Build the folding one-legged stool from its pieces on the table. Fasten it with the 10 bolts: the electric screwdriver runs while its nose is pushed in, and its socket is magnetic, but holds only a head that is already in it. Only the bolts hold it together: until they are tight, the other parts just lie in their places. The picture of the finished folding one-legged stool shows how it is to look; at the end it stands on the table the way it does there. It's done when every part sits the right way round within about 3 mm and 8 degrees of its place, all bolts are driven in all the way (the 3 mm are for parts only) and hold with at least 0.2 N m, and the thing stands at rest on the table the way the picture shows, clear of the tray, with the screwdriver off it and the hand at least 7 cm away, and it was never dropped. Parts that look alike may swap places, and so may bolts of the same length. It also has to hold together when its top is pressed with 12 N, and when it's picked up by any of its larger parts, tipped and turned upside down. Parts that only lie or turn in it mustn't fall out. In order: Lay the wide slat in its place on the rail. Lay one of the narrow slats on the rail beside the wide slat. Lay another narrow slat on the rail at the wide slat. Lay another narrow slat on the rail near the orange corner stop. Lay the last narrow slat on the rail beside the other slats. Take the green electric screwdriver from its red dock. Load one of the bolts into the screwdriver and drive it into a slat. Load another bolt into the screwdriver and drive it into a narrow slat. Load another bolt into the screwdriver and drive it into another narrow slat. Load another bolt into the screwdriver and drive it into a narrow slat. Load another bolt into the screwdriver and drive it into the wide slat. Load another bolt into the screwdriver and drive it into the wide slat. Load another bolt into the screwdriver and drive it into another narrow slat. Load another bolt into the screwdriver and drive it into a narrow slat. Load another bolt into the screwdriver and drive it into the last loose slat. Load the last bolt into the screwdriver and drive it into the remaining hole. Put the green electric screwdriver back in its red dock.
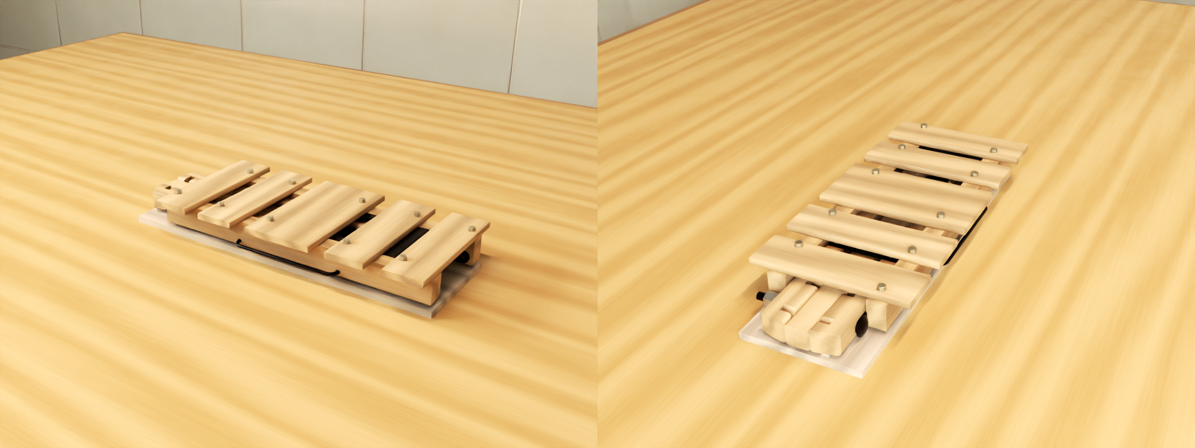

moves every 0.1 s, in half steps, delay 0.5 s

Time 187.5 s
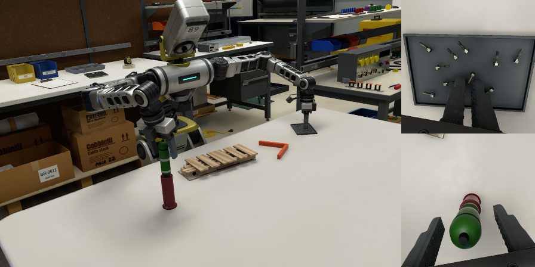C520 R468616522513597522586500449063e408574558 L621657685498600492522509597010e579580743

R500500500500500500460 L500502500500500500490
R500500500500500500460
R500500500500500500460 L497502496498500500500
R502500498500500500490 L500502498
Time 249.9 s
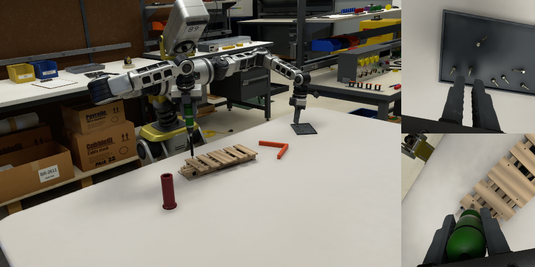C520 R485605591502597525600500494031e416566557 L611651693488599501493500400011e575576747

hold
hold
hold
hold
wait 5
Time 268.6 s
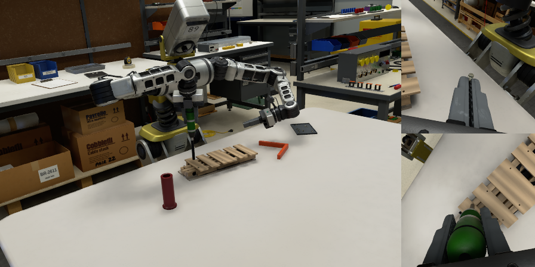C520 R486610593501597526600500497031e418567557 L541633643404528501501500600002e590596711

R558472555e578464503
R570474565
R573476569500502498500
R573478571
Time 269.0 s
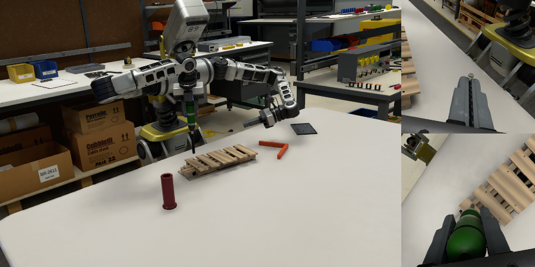C520 R489601596500597526600500498031e421563557 L541633643404528501501500600002e590596711

R573478571
R571476571500502500500e588466538
R569476569
R570478567
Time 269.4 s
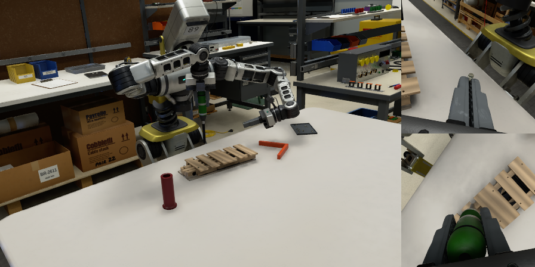C520 R502596608500597525600500498031e440556558 L541633643404528501501500600002e590596711

R574478566502502498500
R572476565 L500500500
R568474563500502498500e565476562
R565482562
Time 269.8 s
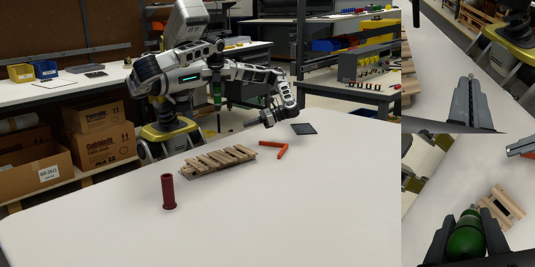C520 R519591625500597525600500496031e459549566 L541633643404528501501500600002e590596711

R560494555
R541510536
R519520515
R505520503
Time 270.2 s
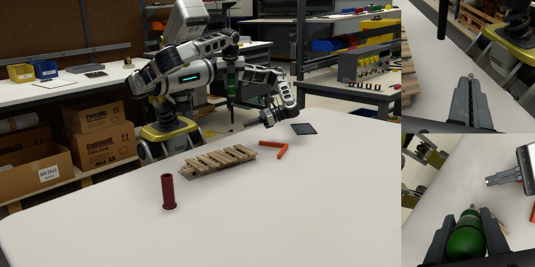C520 R532587637501597526600500495031e476545578 L541633643404528501501500600002e590596711

R502512500
R500506500
hold
R500502498
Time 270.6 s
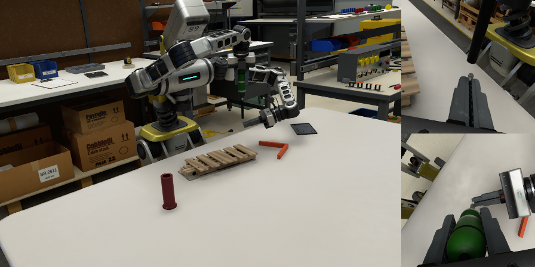C520 R541588645502597525600500495031e484545587 L541633643404528501501500600002e590596711

R500502500
R500504500
R498504500
L500498500
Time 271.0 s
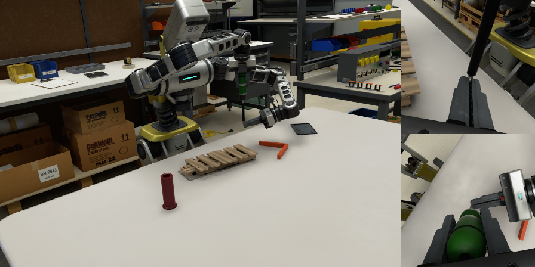C520 R541590645502597525600499495031e484546586 L541633643404528501501500600002e590596711

hold
hold
hold
hold
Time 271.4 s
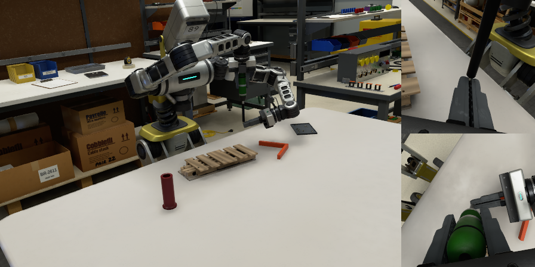C520 R541591645502597525600499495031e484547586 L541634643404528501501500600002e590596711

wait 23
R498504500
hold
R498502500500502502500
R498502500500512502500
R500502500500528500500
R504502499500538500500
R506502499500540500500
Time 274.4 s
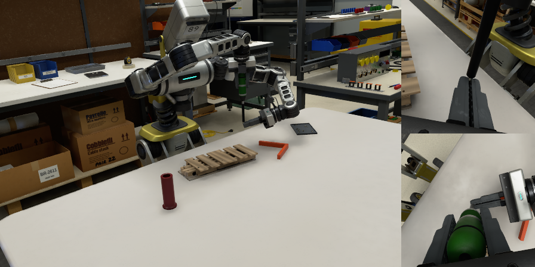C520 R541591645502597526600499495031e484547586 L541634643404528501501500600002e590596711

R506502499500540500500e489478504
R506502499500540500500
R504502499500538500500
R504502499500538498500
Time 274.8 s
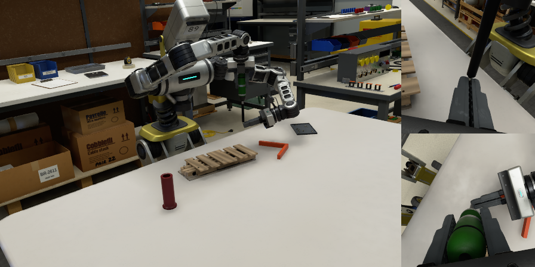C520 R541591645506597525598499482031e483545585 L541633643404528501501500600002e590596711

R504502499500540498500
R504502499500540498500
R504502497500540500500
R504500497500538498500
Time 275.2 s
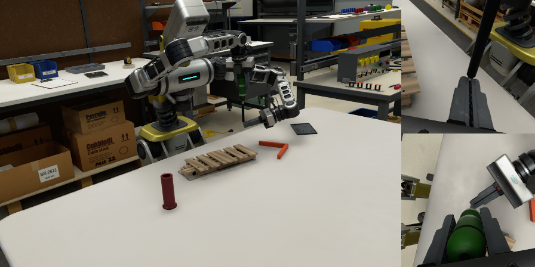C520 R542591645512597523589500454031e480541586 L541634643404528501501500600001e590596711

R504500497500538498500
R504500497498540498500e489472520
R502502498498540498500
R502502498500540498500
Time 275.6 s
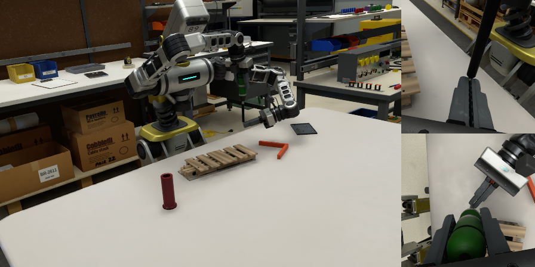C520 R543591645518597519572500431031e478536587 L541634643404528501501500600002e590596711

R501502496500538498500
R501502496498538500500
hold
R500502500498500498500
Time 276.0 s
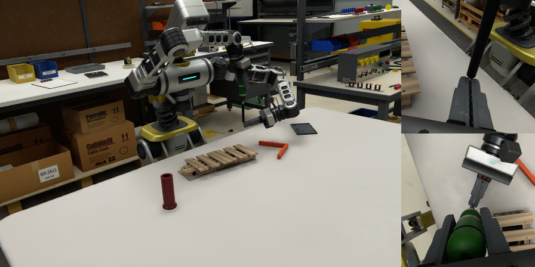C520 R543591644523597512546500411031e476531591 L541633643404528501501500600001e590596711

hold
R502502498
R502502498500500500500
hold
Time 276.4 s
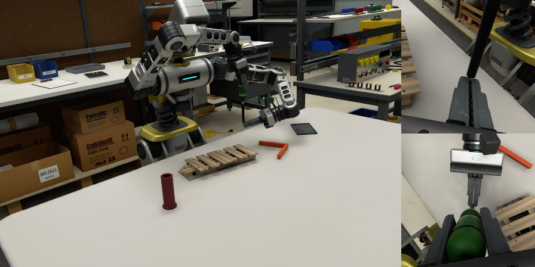C520 R543591644525597506523500403031e475528594 L541633643404528501501500600002e590596711

hold
hold
hold
hold
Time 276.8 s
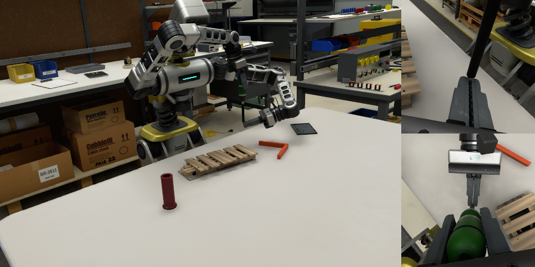C520 R543591644525597507525500403031e475528594 L541633643404528501501500600002e590596711

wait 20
R500500500498488498500
R498500500498472498500
R498500502498462498500
R500500502500460498500
R500500502500460500500e508518486
R500500502500460500500
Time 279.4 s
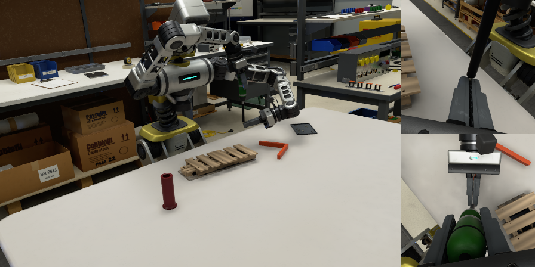C520 R543591644525597508530500405031e475528593 L541633643404528501501500600002e590596711

R498500502498460498500
R498500502498460498500
R500500502500460498500
R500500500500460500500
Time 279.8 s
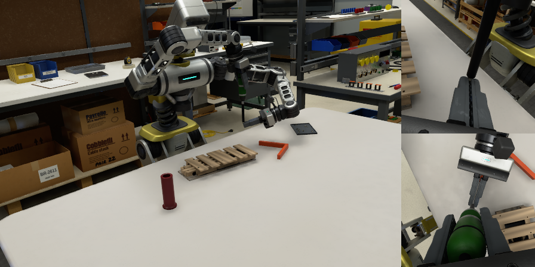C520 R543591644522597514553500415031e476533589 L541633643404528501501500600001e590596711

R498500500500462498500
R496500501500462498500
R498500500498462498500
R498500502498460498500
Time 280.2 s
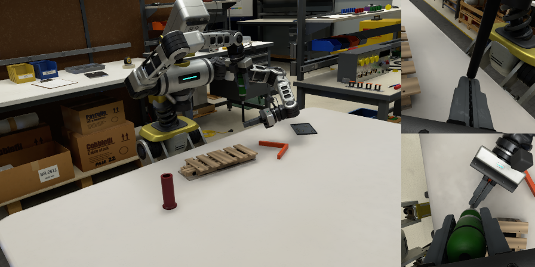C520 R543591645516597520578500437031e478537587 L541633643404528501501500600001e590596711

R498500500498460498500
R498502500500462498500
R498500498500462500500
R498498498498462500500
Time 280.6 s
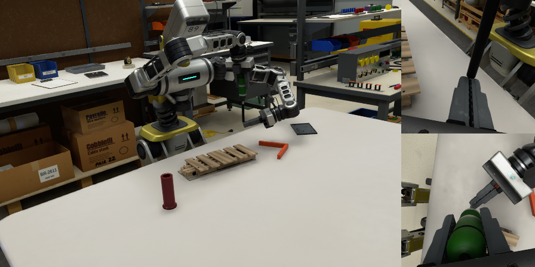C520 R542591645511596524591500459031e481542585 L541633643404528501501500600002e590596711

hold
R500500500500500498500
hold
R500500500498502498500
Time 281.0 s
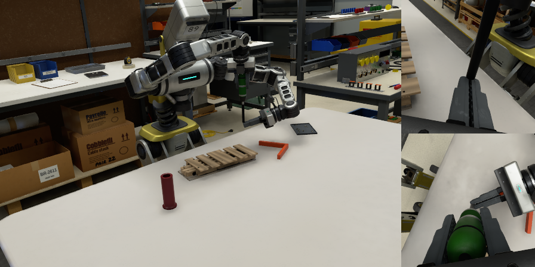C520 R541592645502596526600500490031e484546585 L541633643404528501501500600002e590596711

R500500500498498498500
hold
hold
hold
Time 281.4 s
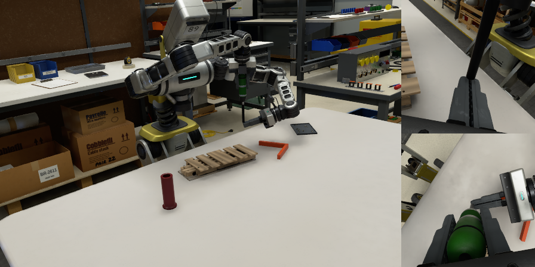C520 R541592645502596526600500494031e484547585 L541633643404528501501500600002e590596711

hold
hold
hold
hold
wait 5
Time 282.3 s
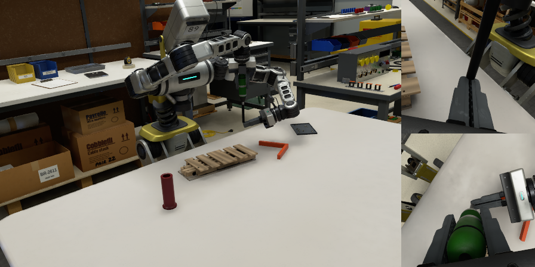C520 R541592645502597526600500495031e484547586 L541633643404528501501500600002e590596711

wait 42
L498500500500500500515
L498500500500500500512
R500496500500500500500 L502500502
R495480493 L523500502
R488466480 L548502506501500496500
R473474452 L568506519499500484500
R457496428e446500444 L579512533497502472500
R449512413 L582516543496504464500
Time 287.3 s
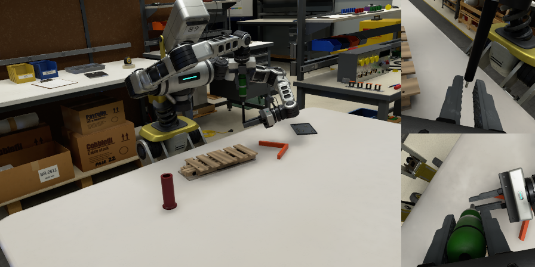C520 R541592645502597526600500495031e484547586 L541633643404528501501500600014e590596711

R444518412 L581516549496506462504
R446518412 L580518553497506462500
R448516412 L578518553497506462497
R448516410 L578516550497504462500
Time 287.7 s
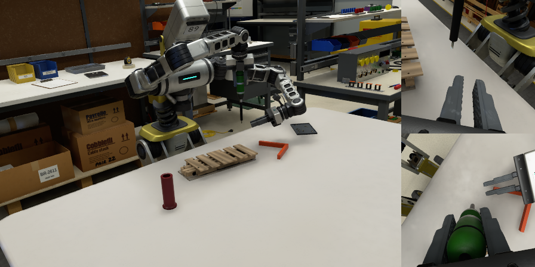C520 R536588636502597526600499495031e477546579 L554635647407538501502501600014e590593714

R446518410e420522461 L577514548496504462500
R444518410 L577512548496506462500
R444518410 L578512550497506462500
R446520410 L580512549497504460500
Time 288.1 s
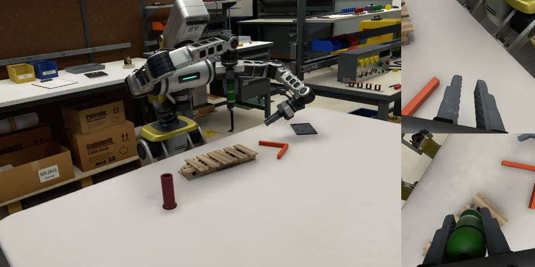C520 R523592614502597526600499494031e462551566 L573639660424565503506503600015e589588722

R450520411 L581512549497504460500
R454520419e437520490 L581512547497504462500
R460520432 L581514545497504462500
R474524454 L581512545496506462500
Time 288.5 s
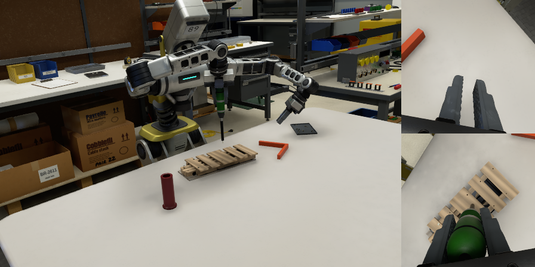C520 R511597595502597526600499494031e445557558 L590641670445583503511503599015e586584729

R488528476 L581512545496506462500
R499520492 L579514545497504462500
L573520544498504464500
L550528532498502474500
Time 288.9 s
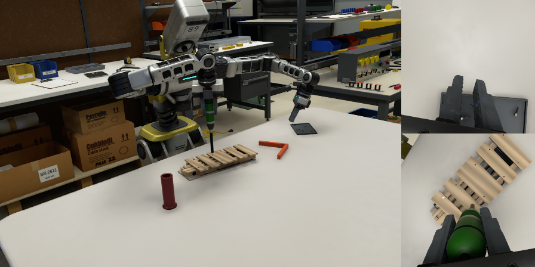C520 R502601580502597526600499495031e431562556 L605644678467594502514502599015e583581736

L525536518498502486500
R500498500 L509526507
hold
hold
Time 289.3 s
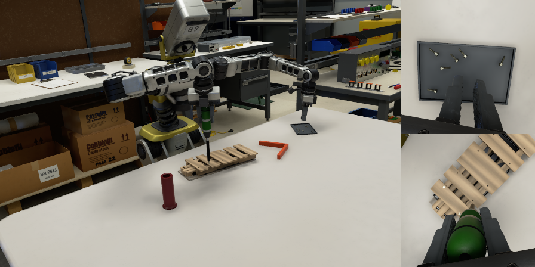C520 R501605577502597526600500495031e429565556 L623648689496600500518500598015e579580742

hold
hold
hold
hold
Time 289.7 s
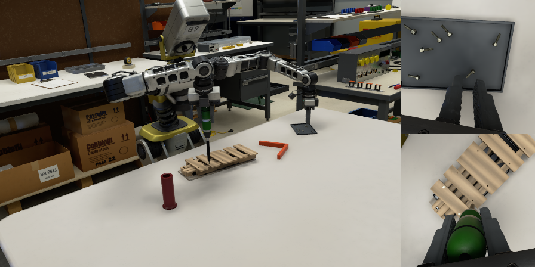C520 R501605577502597526600500495031e429565556 L625652690500600500519500598015e579580743

hold
hold
hold
hold
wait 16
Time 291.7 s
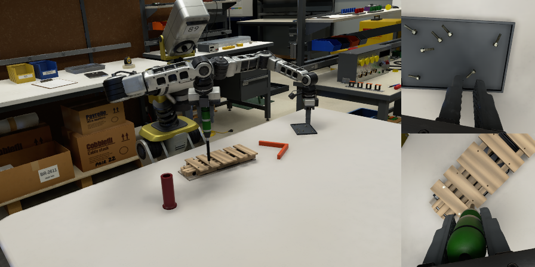C520 R501605577502597526600500495031e429565556 L625652690500600500519500598015e579580743

hold
hold
hold
hold
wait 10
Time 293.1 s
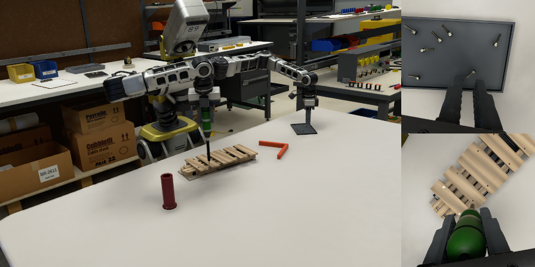C520 R501605577502597526600500495031e429565556 L625652690500600500519500598015e579580743

hold
L500504500500498500500
R501500506 L500512500500496500500
R504502510 L500520502500494500500
R504504511 L502520502
R504502510 L502518502
R501502506 L500512500
R502502502 L500508500
R502504500 L500506500
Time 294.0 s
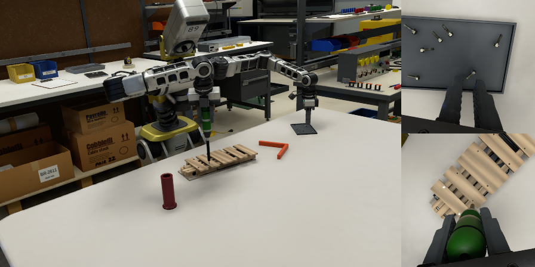C520 R501606578502597526600500495031e430565556 L625654690500600500517500599015e579580742

R502504500
hold
R502502498 L498502500500500500485
R502502502
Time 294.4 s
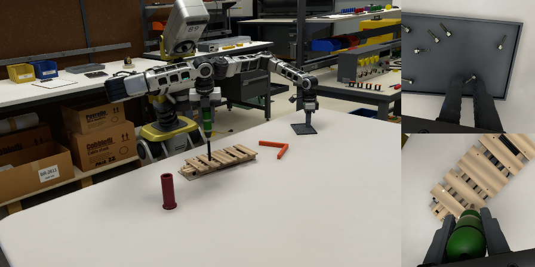C520 R502607580502597526600500495031e430565555 L626657690500600500515500599015e579580742

R501502504
R496502503
R495502497
R499500494
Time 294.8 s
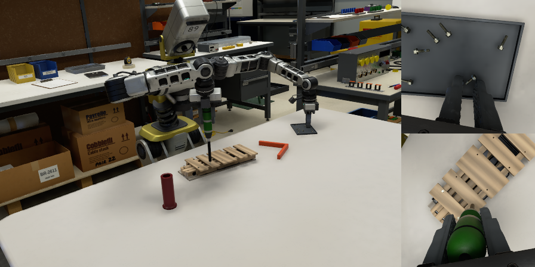C520 R502607580502597526600500495031e431565555 L626657691500600500515500599010e579580742

R503502495
R504502501
R503502506
R501504504
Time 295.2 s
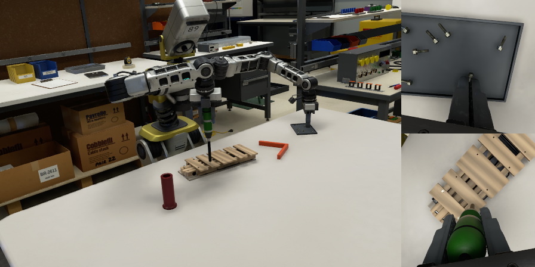C520 R502607580502597525600499495031e430565555 L625657691500600500515500599002e579580742

R498504500
hold
R500504500
hold
